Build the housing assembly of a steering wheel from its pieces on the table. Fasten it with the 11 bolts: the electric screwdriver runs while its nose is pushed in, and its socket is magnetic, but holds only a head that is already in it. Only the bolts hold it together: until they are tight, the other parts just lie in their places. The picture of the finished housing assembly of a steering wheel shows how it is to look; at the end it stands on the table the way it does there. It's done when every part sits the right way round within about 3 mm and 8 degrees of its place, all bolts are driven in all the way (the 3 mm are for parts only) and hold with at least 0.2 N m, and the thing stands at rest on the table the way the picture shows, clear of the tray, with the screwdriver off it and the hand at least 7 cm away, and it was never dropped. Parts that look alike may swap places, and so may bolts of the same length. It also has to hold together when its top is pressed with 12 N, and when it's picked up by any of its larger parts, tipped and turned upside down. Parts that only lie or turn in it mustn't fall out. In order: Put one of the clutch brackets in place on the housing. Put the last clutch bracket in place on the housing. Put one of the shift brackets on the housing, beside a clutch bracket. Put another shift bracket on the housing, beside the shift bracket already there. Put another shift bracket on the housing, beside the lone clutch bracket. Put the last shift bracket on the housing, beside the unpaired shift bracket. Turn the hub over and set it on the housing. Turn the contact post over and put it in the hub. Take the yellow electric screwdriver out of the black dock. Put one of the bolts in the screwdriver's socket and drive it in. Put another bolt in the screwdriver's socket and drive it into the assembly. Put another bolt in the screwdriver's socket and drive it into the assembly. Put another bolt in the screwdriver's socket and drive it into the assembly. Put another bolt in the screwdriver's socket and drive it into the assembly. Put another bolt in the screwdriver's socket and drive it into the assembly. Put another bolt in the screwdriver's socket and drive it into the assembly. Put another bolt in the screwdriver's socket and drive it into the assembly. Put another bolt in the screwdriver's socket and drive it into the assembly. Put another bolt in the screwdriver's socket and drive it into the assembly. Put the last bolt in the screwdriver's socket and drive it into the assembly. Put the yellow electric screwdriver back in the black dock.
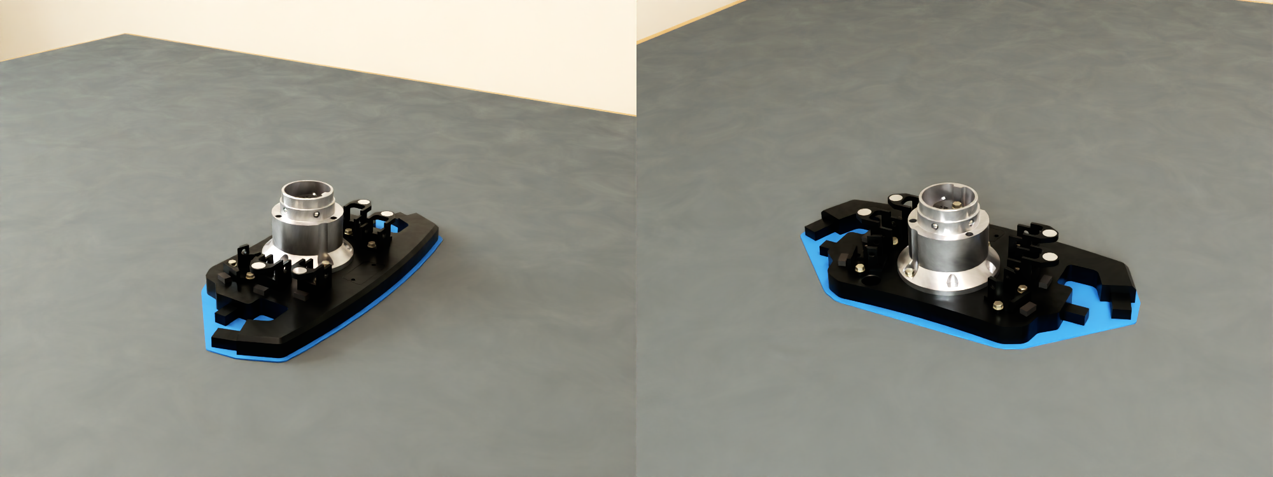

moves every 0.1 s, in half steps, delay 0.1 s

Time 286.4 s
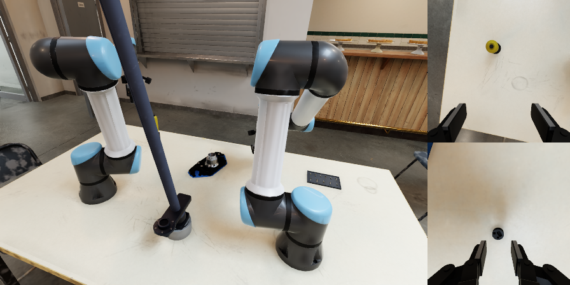C528 R560655497500600500581500559036 L395597544500600501493501400085

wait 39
R498504499501500498500
R497510497504500498500
R497522497507500498500
R498534499508500499500
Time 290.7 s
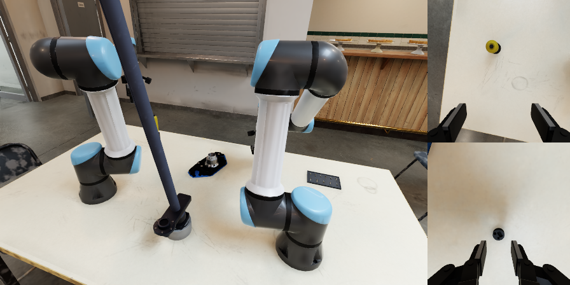C528 R560657497500600502581498559036 L395597544500600501493501400085

R498536499
R498528499
R500520500
R500512500
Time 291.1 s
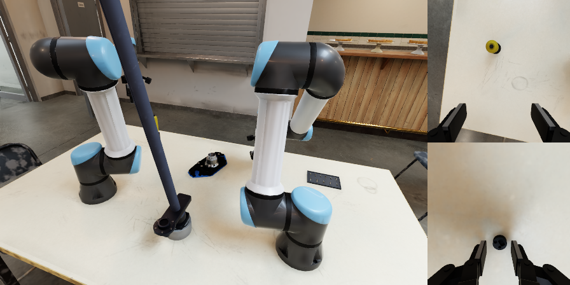C528 R559663497500600505581497559036 L395597544500600501493501400085

R500506500
R500502500
R500502500
R500502500500500500487
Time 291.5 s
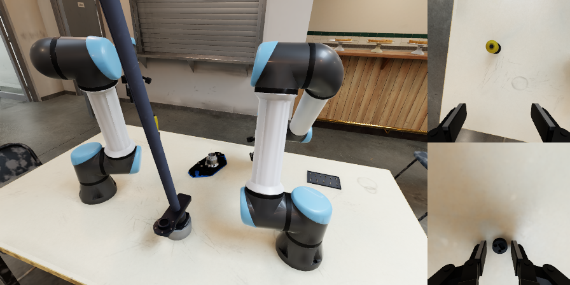C528 R559665497501600505581497559036 L395597544500600501493501400085

R500500500
hold
hold
R500500500500500500477
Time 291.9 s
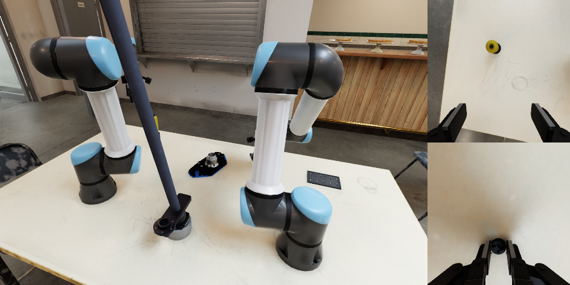C528 R559665497500600505581497559023 L395597544500600501493501400085

hold
hold
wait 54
R500492500 L507502498498500499500
R500476500 L520506496493500496500
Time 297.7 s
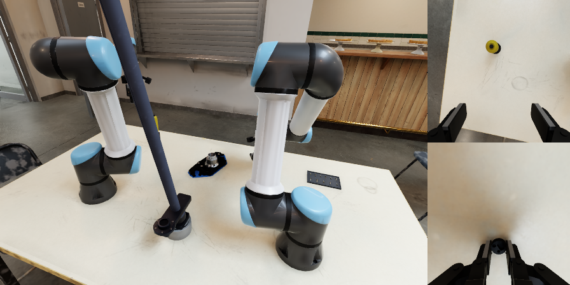C528 R559665497500600505581497559021 L395597544500600501493501400085

R499462502504500501500 L535508493485500495500
R496454502509500502500 L553510490480500493500
R492452503516498506500 L569516488475502489460
R483456507525494511500 L583522487469502487460
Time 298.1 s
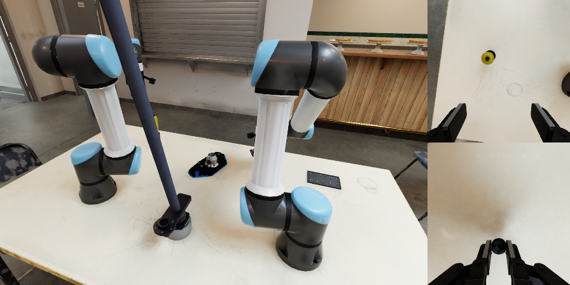C528 R559656497499599510581494559021 L404599542504599489493489401085

R476460506532494512500 L594526486465502486460
R472460508536494513500 L601526484462500486460
R471464509535494512500 L597524486463500484469
R467468511535494512500 L596524490463502484500
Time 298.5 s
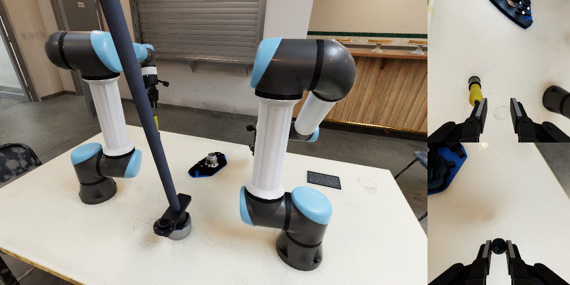C528 R554648499491595530579488560021 L422604539512594467490468406019

R463468513538494511500 L594522489463500484500
R461470511538494511500 L593522488463500484500
R460472513535494512500 L594524489465500483500
R458474512538494511500 L597526489463500484500
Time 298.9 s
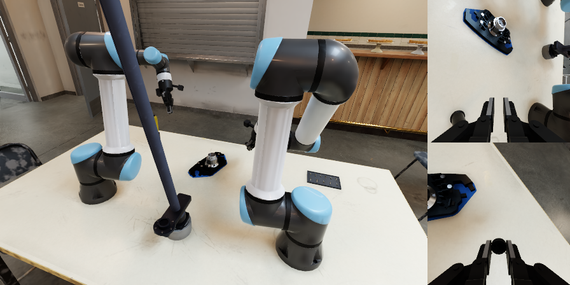C528 R547641501483582554578478559021 L443609536520580443485446418013

R457474510538494511500 L600522488462500483500
R458474512538494511500 L597518486465500483500
R460474513538494511500 L595520484463498484500
R458474512539496510500 L594524486462498483500
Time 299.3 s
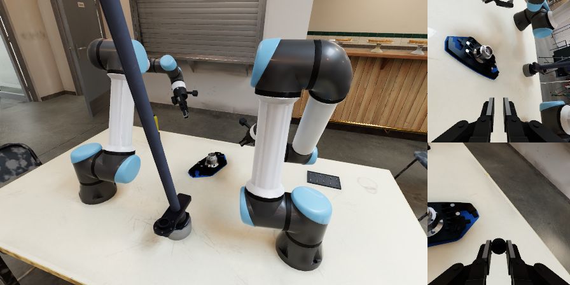C528 R537634503474561575578467554021 L467614533528557423476426437013

R457476513539496510500 L597526489462500483500
R457474513539496510500 L595522487463500484500
R457474513539496510500 L598520484463498484500
R460474513539496510500 L598520481462498483500
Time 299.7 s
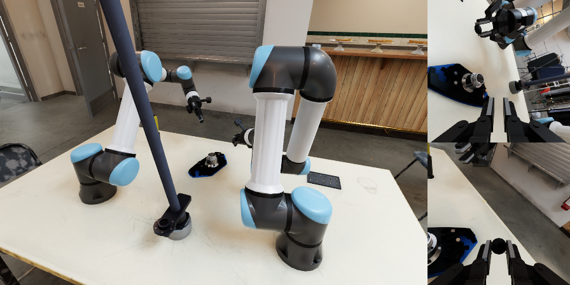C528 R529629505469540586579459547021 L485619530532535412468416456013

R464476511536496510500 L596516477462498483500
R469480508530498508500 L594516468462498483500
R478484504522498505500 L581512461466498484500
R486492504515498505500 L558508460475498489500
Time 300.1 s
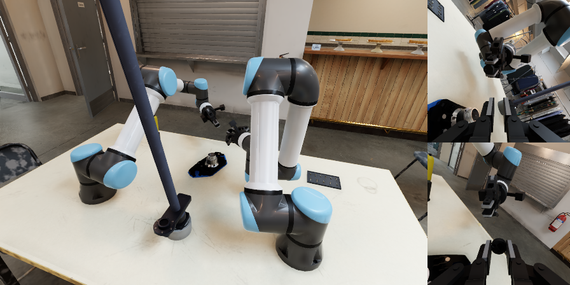C528 R521623507466516593580454537021 L506622524534506406458412479013

R492496503509500502500 L536502468484498494500
L519498474
L506500484
hold
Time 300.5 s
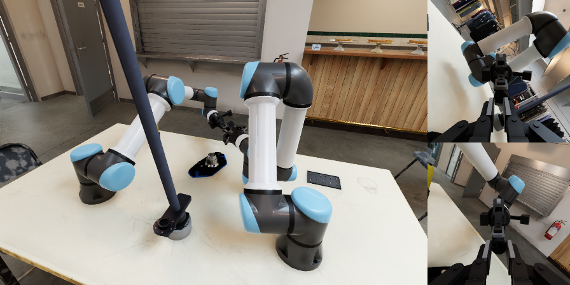C528 R519621508465508593581452534021 L516623517535493407454412489013

L500500500
hold
hold
L500500500
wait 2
L501500498
L502500491
L505498485500502500500
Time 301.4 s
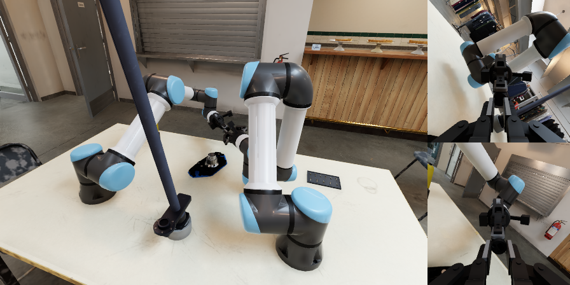C528 R519622508465508593581452534021 L516623516535493407454412489013

L505498488
L504500493
L504498493
hold
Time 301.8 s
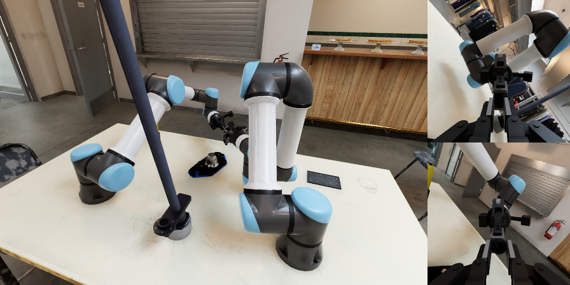C528 R519622507465508593581452534021 L516623514534493406454412490013

hold
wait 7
L500500497
L499500502500500500522
L499500504
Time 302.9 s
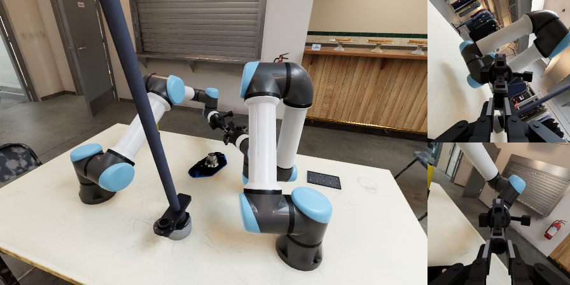C528 R519622508465508593581452534021 L516623514534493406454412490014

hold
hold
hold
L500500497
L502498494
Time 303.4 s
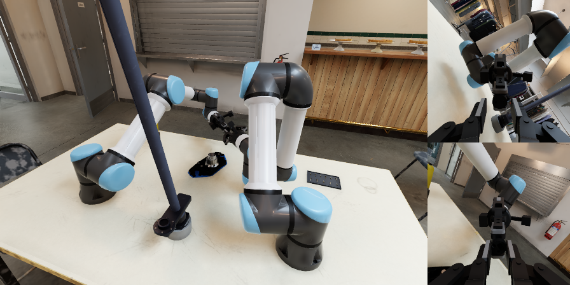C528 R519622508465508593581452534021 L516623515534493406454412490035

L502498494
L501500496
hold
hold
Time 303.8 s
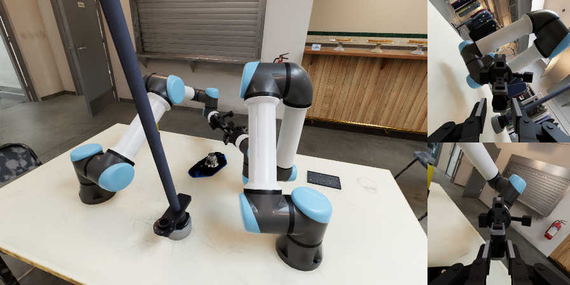C528 R519622508465508593581452534021 L516623514534493406454412490035

L500498500500500500465
hold
hold
hold
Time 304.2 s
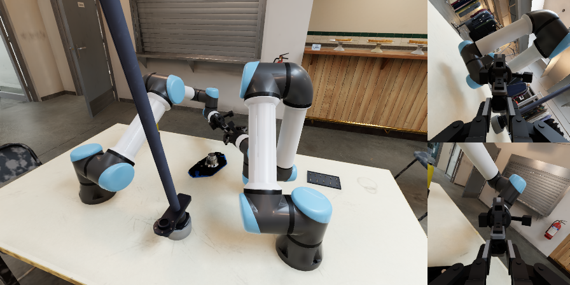C528 R519622508465509593581452534021 L516622514534493406454412490021

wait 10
R500500500500500500514
hold
hold
hold
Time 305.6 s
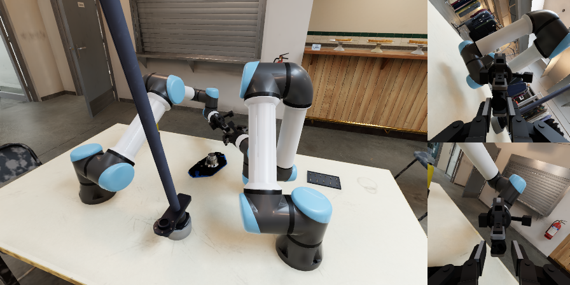C528 R519622508465509593581452534035 L516623514534493406454412490021

hold
R501500496
R503498487
R509496471
R517494456
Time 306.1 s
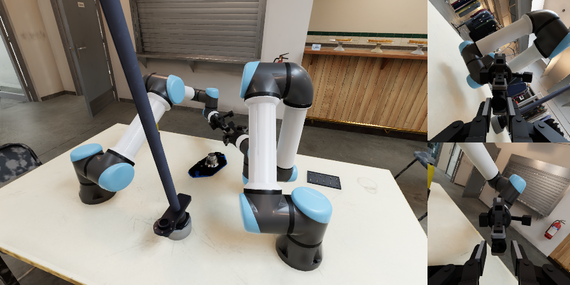C528 R519622507465509593581452534035 L516623514534493406454412490021

R517496456
R512498468
R507498482
hold
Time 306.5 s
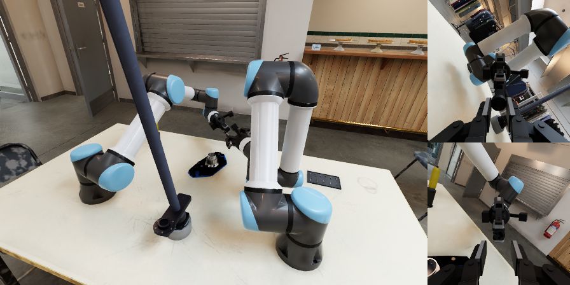C528 R522621498465509593581452534035 L516623514535493406454412490021

hold
hold
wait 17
R503498500499500502500 L499502504
R514494496493500502500 L493502515
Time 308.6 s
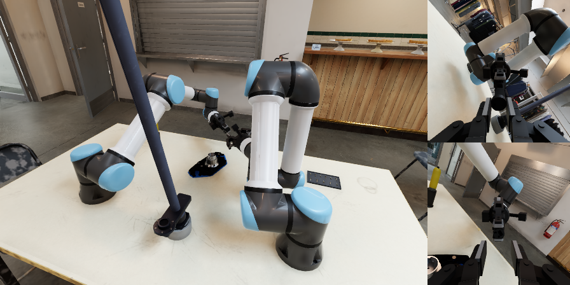C528 R523621497465509593581453534035 L517623514534493406454412490021

R528490492486500504500 L488504524504500501500
R546484490478502507500 L490506521513500506500
R560480486471504509474 L494506513522500508500
R571478479465504510500 L491508508531500511500
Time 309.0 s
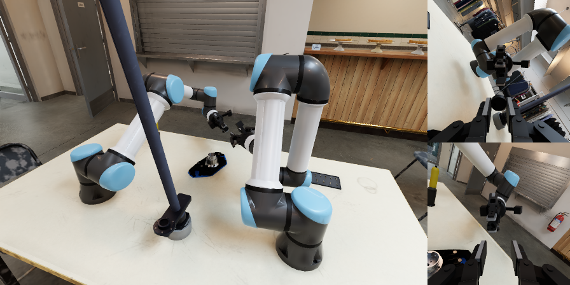C528 R530618496466519592583461539035 L514624518534499406456412484021

R579480476462506510500 L489510506536500513500
R580482474461508511500 L488510505536498513500
R580486474462510510500 L486510504534498513500
R583492474461512509500 L486512501535500514500
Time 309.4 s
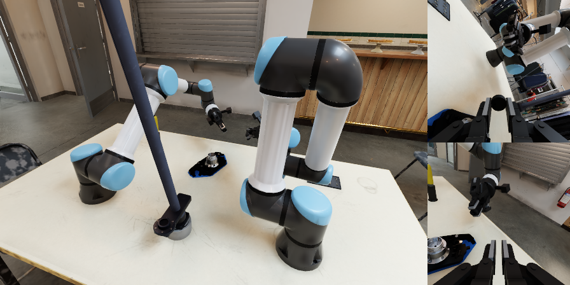C528 R547613491467539586588479543008 L512626519534524409464414464021

R584498473459514507500 L487512500536500513500
R586502471458516506500 L486512498536500513500
R590504469456518505500 L484512497539500513500
R590510469456520505500 L485512495539500513500
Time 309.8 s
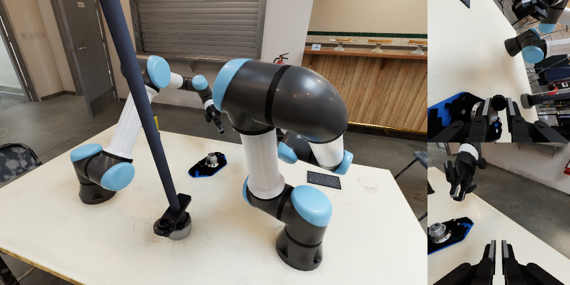C528 R564613486470556577592495539008 L509628519531546417471421446021

R587516472459520504500 L487512494538498514500
R589522474458520503500 L487514494538498514500
R592528473459520502500 L485514495538500514500
R592532473460522500500 L485512493538500514500
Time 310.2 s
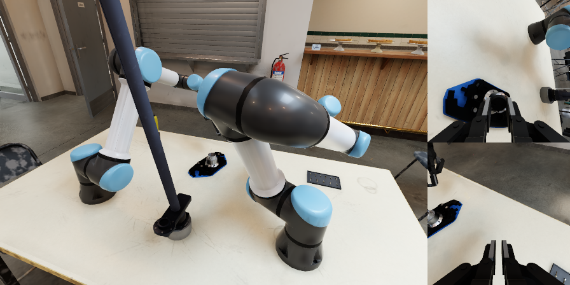C528 R585617479477578559597511523008 L506632518524572435479439424021

R583536477462524499500 L487510494536500513500
R582540478462524499500 L487512494538500514500
R585544478460524497500 L484512494538500514500
R582546476463526494500 L485512495536500513500
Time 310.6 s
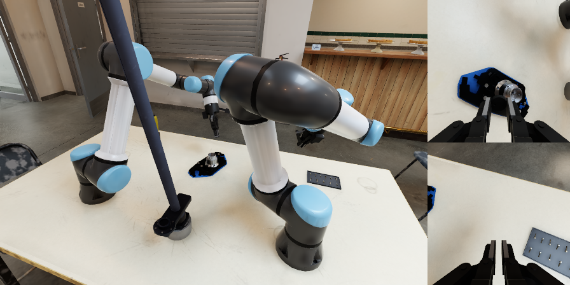C528 R604625474485591539599516502008 L503634517516589458485460410021

R579548476464526493500 L485512495536500513500
R578550477465526491500 L485510495538502514500
R578554477465526491500 L484510497538502514500
R564548481471522491500 L486510498531500513500
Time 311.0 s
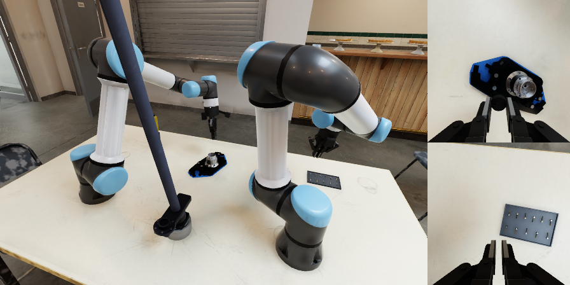C528 R621635468493598516597510480008 L500636517507598483487484402021

R550538488477516490500 L491508498523500510500
R536528492484512491500 L494506498518500507500
R521518497490508494500 L496504499512500505500
R511510499
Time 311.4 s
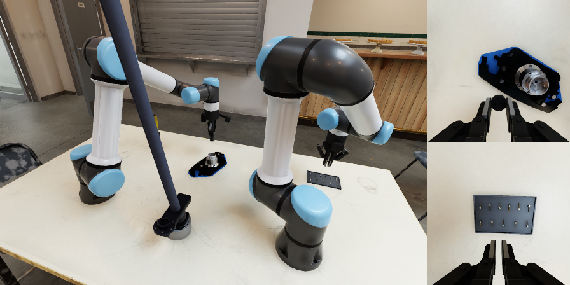C528 R630643465499600502595502467008 L498638517501600499489499401021

hold
hold
hold
hold
hold
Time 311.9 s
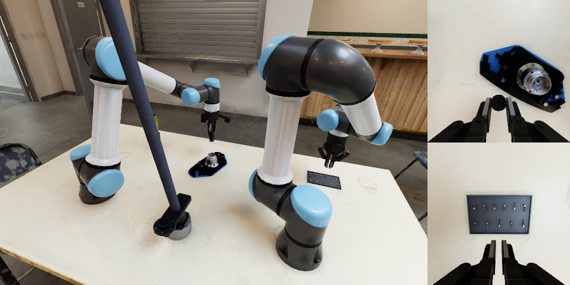C528 R631643465500600500594500467008 L498638517501600500488501401021

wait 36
L499500492
L500500482
L499498467
L497496455
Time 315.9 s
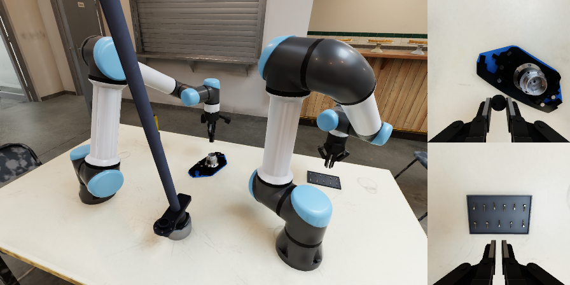C528 R631643465500600500594500467008 L497638513501600500488501401021

L498498441
L500504429
L501514438
L500524463
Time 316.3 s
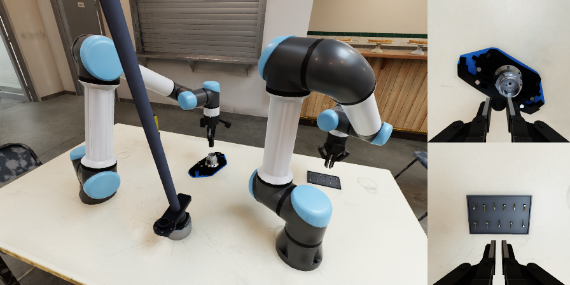C528 R631643465500600500594500467008 L497638500501600501488501401021

L499528483497500500500
L500522494
L500512500
hold
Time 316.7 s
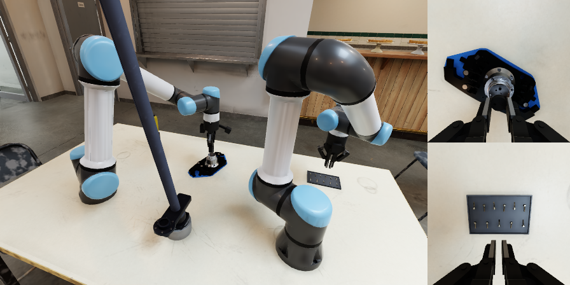C528 R631643465500600500594500467008 L497644497501600500488500401021

L500500500
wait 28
L500508500
L501518498499502502500
L503520497
